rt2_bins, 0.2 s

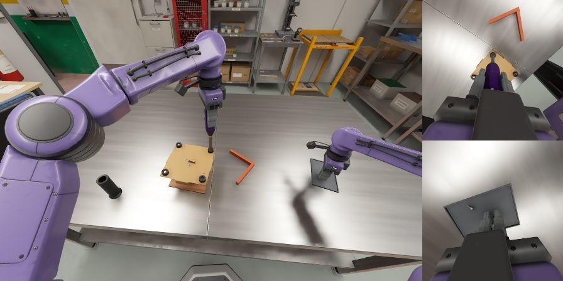R 464 -497 17, -6 -10 -99, -84 54 0, 11. L 555 -20 259, 0 -1 -100, -97 -26 0, 34. Base. Head -3 45. Camera 130 -4 583, 71 -3 -71, -5 -100 0

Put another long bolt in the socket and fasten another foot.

0 128 128 128 128 128 128 255 128 128 128 128 128 128 191 128 128 128 128 128
